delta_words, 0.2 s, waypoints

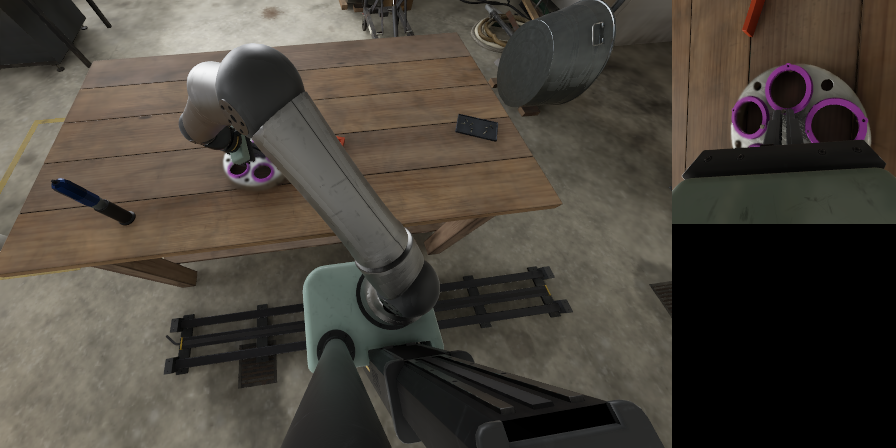R -242 580 509, 37 84 39, 26 31 -91, 6. Base. Camera 632, 0 91 40, 100 0 0

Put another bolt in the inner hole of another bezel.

R down 3 near 1 open 1
